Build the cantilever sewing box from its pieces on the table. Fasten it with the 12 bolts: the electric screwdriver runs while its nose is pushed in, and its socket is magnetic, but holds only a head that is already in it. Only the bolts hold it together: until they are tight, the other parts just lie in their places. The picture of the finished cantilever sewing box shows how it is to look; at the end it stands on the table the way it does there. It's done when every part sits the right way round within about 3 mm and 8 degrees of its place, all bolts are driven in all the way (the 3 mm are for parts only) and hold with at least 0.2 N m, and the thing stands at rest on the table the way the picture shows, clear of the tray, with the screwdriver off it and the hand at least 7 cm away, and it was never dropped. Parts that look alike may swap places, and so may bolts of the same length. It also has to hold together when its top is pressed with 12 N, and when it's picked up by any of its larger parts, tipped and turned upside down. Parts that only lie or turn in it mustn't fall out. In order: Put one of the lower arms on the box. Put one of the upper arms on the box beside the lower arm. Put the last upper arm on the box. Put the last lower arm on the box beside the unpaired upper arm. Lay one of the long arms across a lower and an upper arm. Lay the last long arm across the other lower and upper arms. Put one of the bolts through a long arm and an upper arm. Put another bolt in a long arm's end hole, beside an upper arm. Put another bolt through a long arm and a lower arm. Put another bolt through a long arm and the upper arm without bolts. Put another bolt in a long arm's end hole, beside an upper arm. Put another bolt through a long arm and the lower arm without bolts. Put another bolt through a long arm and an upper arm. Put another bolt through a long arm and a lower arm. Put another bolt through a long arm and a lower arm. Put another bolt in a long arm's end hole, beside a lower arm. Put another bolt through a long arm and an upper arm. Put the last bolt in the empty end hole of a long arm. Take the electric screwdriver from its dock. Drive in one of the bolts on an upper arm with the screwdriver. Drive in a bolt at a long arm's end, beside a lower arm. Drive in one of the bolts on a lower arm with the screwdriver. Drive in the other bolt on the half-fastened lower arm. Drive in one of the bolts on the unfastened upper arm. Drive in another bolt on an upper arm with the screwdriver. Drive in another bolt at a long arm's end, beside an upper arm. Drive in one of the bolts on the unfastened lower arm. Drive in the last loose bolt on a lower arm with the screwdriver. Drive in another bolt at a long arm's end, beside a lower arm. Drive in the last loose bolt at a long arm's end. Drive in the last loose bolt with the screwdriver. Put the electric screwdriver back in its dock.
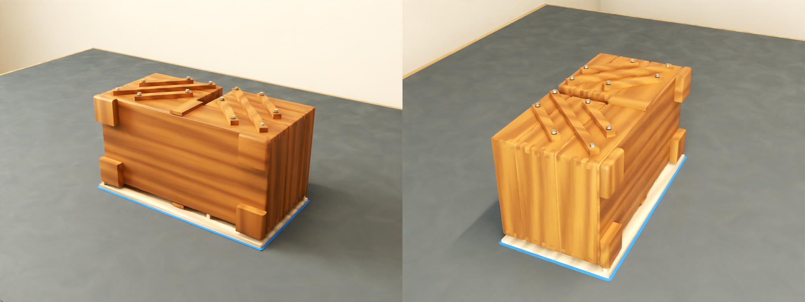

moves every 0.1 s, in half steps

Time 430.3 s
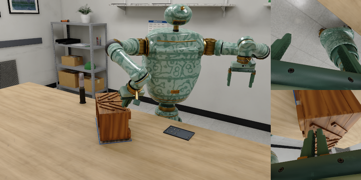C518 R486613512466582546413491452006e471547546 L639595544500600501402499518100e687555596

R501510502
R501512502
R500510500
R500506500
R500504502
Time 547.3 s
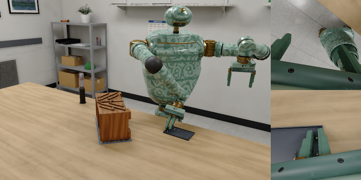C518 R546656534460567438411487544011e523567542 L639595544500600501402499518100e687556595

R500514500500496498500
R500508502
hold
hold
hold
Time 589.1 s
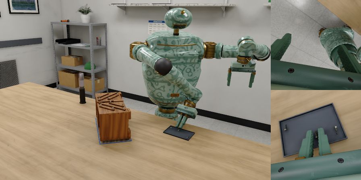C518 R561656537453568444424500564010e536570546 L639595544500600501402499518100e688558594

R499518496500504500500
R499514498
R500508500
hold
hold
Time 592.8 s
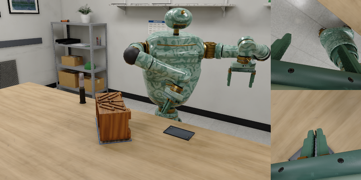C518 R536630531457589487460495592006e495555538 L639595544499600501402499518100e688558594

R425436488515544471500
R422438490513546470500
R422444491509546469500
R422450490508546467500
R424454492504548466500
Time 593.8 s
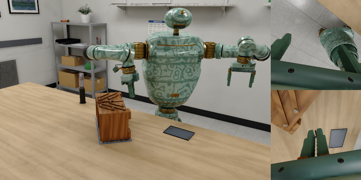C518 R494606527517598502540491591006e435557575 L639595544499600501402499518100e688558594

R411490503484546472500
R406494506481548475500
R405500510478548478500
R406502512478546480500e479518629
R407508519478544482500
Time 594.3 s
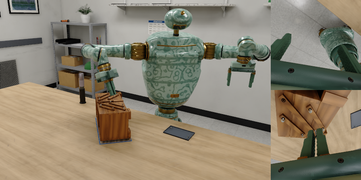C518 R469606529533590473573494568006e424561609 L639595544500600501402499518100e688558594

R409512521477542484500e500526619
R421514522479536487500
R440522520484528490500
R464530512493516496500
R488526499
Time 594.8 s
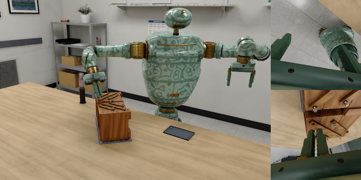C518 R453611533532582453587494549006e426566632 L639595544500600501402499518100e688558594

R498516500
R500504502500500500500
hold
hold
hold
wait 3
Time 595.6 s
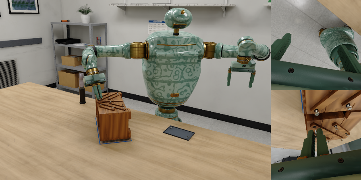C518 R453613533532582453587494548006e426566632 L639595544500600501402500518100e688558594

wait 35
R500504500
R500510500
R500510500
R500506500
R500504500
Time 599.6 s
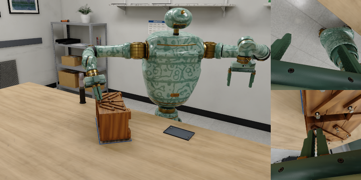C518 R453614533532582453587494548006e426566631 L639595544500600501402500518100e688558594

R500506502
R500506502
R502504500
R502502500
hold
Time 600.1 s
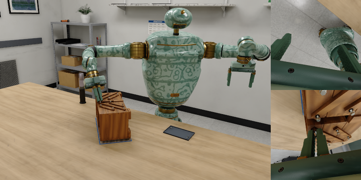C518 R453616533531582453587494548006e426567631 L639595544500600501402500518100e688558594

hold
hold
hold
hold
hold
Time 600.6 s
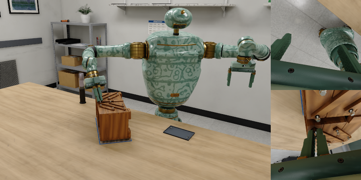C518 R453616533532582453587494548006e426567631 L639595544500600501402500518100e688558594

hold
hold
hold
hold
hold
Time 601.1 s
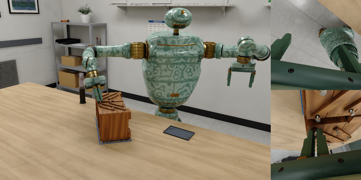C518 R453616533532582453587494548006e426567631 L639595544500600501402500518100e688558594

hold
hold
hold
hold
hold
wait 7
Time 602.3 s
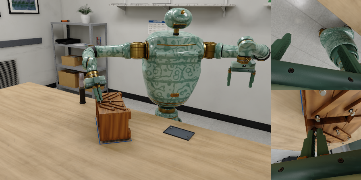C518 R453616533532582453587494548006e426567631 L639595544500600501402500518100e688558594

hold
hold
hold
hold
hold
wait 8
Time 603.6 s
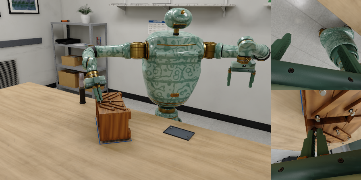C518 R453616533532582453587494548006e426567631 L639595544500600501402500518100e688558594

hold
hold
hold
hold
R500502500
hold
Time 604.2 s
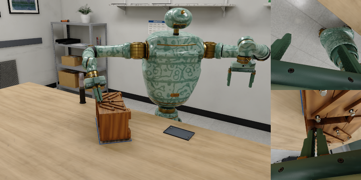C518 R453616533532582453587494548006e426567631 L639595544500600501402500518100e688558594

R500504500
R500502502498500500515
R500502502498500500508
R500500502500500500500
hold
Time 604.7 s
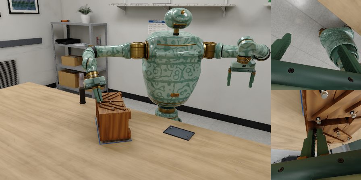C518 R453617533532582452587495549006e426567632 L639595544500600501402500518100e688558594

hold
hold
hold
R499486506
R496470509
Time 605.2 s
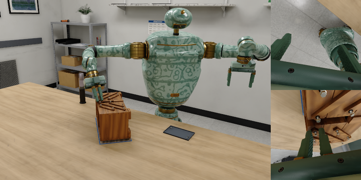C518 R452615533532582452587495548014e426567632 L639595544500600501402500518100e688558594

R513458497498494508500e499498494
R542458477493484519500
R568464457491476529500
R579466447488474532500
R579472445488472534500
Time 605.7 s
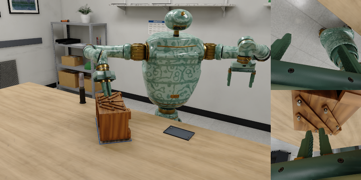C518 R467605524522584451576516563014e424564621 L639595544500600501402500518100e688558594

R578474443488472534500
R580476441488472532500
R582474442488472532500e522482384
R581474445488472534500
R582478448487472536500e542478387
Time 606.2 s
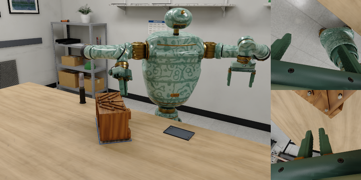C518 R488599509509584446548544576014e428560591 L639595544500600501402500518100e688557594

R586494457489470538500
R592508469491468539505e558482395
R589532489495470540500
R586548502497472538500
R585558516499474537500
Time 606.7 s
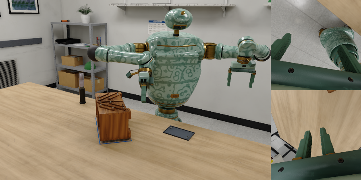C518 R512606504495582442508558581019e444556563 L639595544500600501402500518100e688558594

R583562524502474535500
R581562524504474536500
R579562521506474536500
R579560521506476536500e622492439
R579558521506476536500e634482448
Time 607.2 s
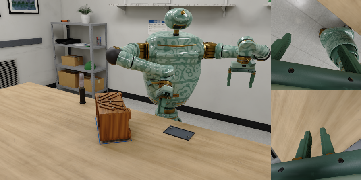C518 R534623510480579443470551581019e472556544 L639595544500600501402500518100e688558594

R578556519506474536500
R578558519508474537505e640498474
R580558519508474537500
R580558519506474536500e638520500
R579560521506476536497
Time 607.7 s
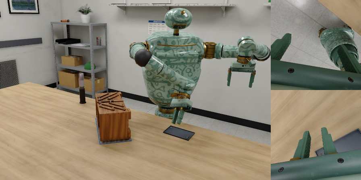C518 R555639515467574441437530572024e509557538 L639595544500600501402500518100e688558594

R579558521506476534500
R571554519505478530500
R560546514504480526500
R539538509503486515500
R515530506
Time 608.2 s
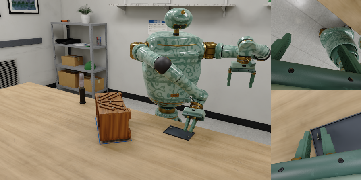C518 R570652519460567438422511561021e535568545 L639595544500600501402500518100e688558594

R502518500502498500500
R498508500
R500500500500500500500
hold
hold
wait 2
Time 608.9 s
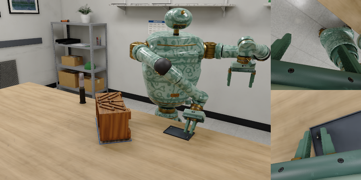C518 R570654519460568438422511561021e535570545 L639595544500600501402499518100e688558594

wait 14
R498502501500502500490
R496510499500508498500
R497518497500510498500
R499518498500508498500
R500512500
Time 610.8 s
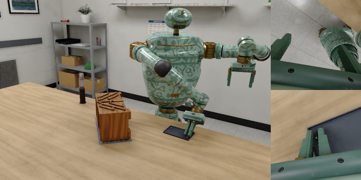C518 R569657518458568440425511566011e536573546 L639595544500600501402499518100e688558594

hold
hold
hold
hold
R500500502500500500489
hold
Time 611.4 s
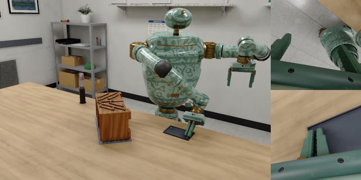C518 R570658518458568440426512566006e536574546 L639595544500600501402499518100e688558594

hold
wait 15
R498492500
R496476499502500500500
R480458497506504499500
R448448496513512499500
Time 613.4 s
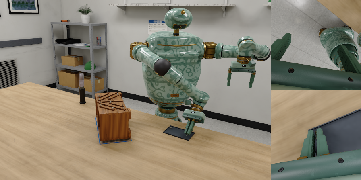C518 R568653518457569442426510567006e534570545 L639595544500600501402499518100e688558594

R421446493521520499500
R407446494525524498500
R402448497525526498500
R402448499525526498500
R403448501526524496500
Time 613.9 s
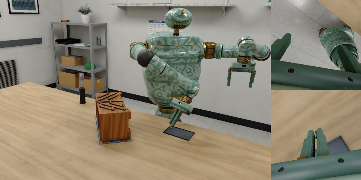C518 R545639517450580467441497581006e510557538 L639595544500600501402499518100e688558594

R404448506526524494500
R407446511527526492500
R408446515526526488500
R409448519526526486500
R410450524525526483500
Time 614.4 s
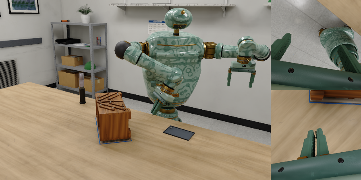C518 R521625519455589497459482589006e481548542 L639595544499600501402499518100e688558594

R411450528523528483500
R410450532521528480500
R413452537520528476500
R416454543519528474500
R418456548515528471500
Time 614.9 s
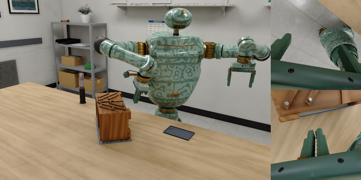C518 R498613528477595523476472593006e452545558 L639595544499600501402499518100e688558594

R420460551512530468500
R423464556508530467500
R426470558504530466500
R427476563501532463500
R430482568495532462500
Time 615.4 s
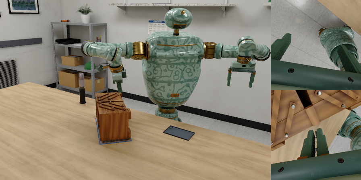C518 R478603542515595528493473596006e429555588 L639595544499600501402499518100e688558594

R433490572488532464500
R437502573483532467500e486602651
R445514575481532469500
R451522577476530472500
R458528572477528478500e549584639
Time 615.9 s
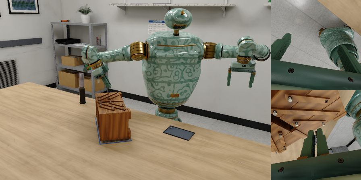C518 R462605561548588503515488598006e427581628 L639595544500600501402499518100e688558594

R467532562479524485500
R477536544484518488500
R488534524
R496524507
R498512501
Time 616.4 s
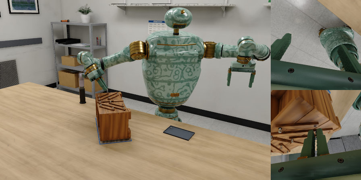C518 R457613570555582486527498596006e437591647 L639595544500600501402499518100e688557594

hold
hold
hold
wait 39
R502502500
R501506502
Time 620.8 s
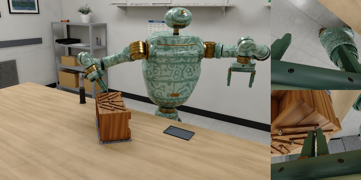C518 R457613571555582486527498596006e437591647 L639595544500600501402500518100e688557594

R500508502
R500508502
R500506500
R500504500
R500504500
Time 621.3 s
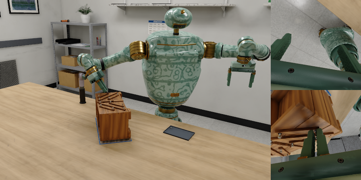C518 R457615571555582486527498596006e438592647 L639595544500600501402500518100e688557594

R500504502
R500504502
hold
hold
hold
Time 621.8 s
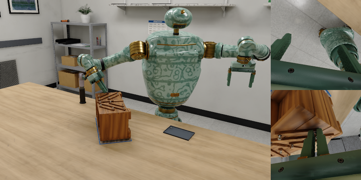C518 R456616571555582486527498596006e438592648 L639595544500600501402500518100e688557594

hold
hold
hold
hold
hold
hold
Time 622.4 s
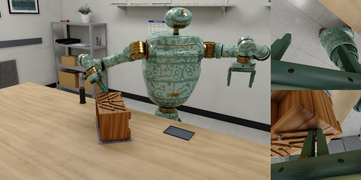C518 R456616571555582486527498596006e438592648 L639595544500600501402500518100e688557594

hold
hold
hold
hold
hold
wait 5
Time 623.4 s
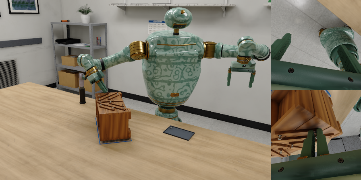C518 R456616571555582486527498596006e438592648 L639595544500600501402500518100e688557594

hold
hold
hold
hold
hold
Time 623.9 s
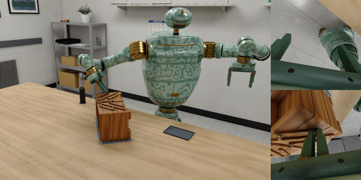C518 R456616571555582486527498596006e438592648 L639595544500600501402500518100e688557594

hold
hold
hold
hold
hold
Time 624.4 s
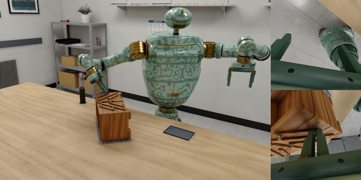C518 R456616571555582486527498596006e438592648 L639595544500600501402500518100e688557594

hold
hold
hold
hold
hold
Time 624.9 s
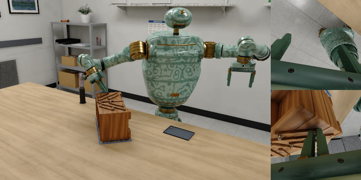C518 R456616571555582486527498596006e438592648 L639595544500600501402500518100e688557594

hold
hold
hold
hold
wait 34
R500502502
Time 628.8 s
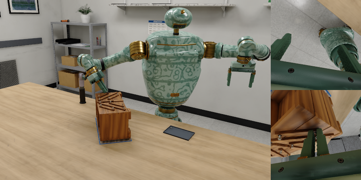C518 R456616571555582486527498596006e438592648 L639595544500600501402500518100e688557594

hold
R500500500500500500514
R500500500500500500508
hold
hold
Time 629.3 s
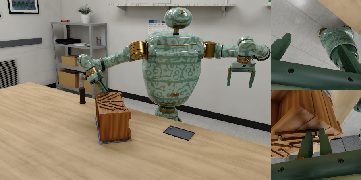C518 R456616571555582486527498596014e438592648 L639595544500600501402500518100e688557594

R498494501
R491476502e495496497
R492464498496494501500
R512468486487474501500
R534478477481456502503
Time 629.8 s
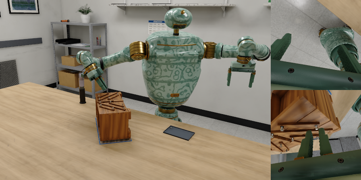C518 R456611570556582487520502598014e436590645 L639595544500600501402500518100e688558594

R548488472477448501500e478492456
R555494470475446500496
R555496468475444500500
R553494469475444500500e481486442
R553496468475446500500
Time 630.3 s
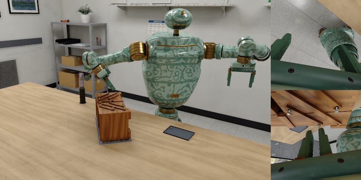C518 R470609562558581499470523593013e430587632 L639595544500600501402500518100e688558594

R554496466475446500500
R554498466475446500500
R553496468473446500503
R551496469474446498500
R551496469474446496497e490432432
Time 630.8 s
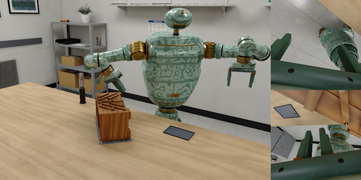C518 R485608554556582510430540559016e425577614 L639595544500600501402500518100e688558594

R551498467475446494500
R553500469475444492500
R553498469476446490500
R551496467476446488503e519452422
R552496465476446488500
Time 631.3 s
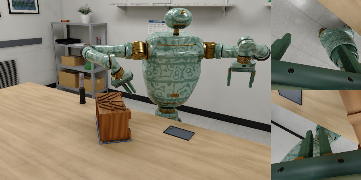C518 R498608545554582520416554508016e427559593 L639595544500600501402500518100e688558594

R552500465477446486500e530468425
R550502471477446486500 Le500496502
R551506477477446484504e534482436
R551508485477446484500 Le500496502
R547522491479446483500e533508446
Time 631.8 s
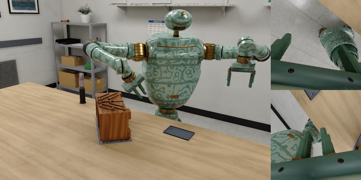C518 R512610539551580531432560457020e436551574 L639595545500600501402500518100e688558594

R548524495478448478500 Le499494504
R548540505479448476500e529520458
R549534510477448474500
R549542512482450473505
R550536506482452473500
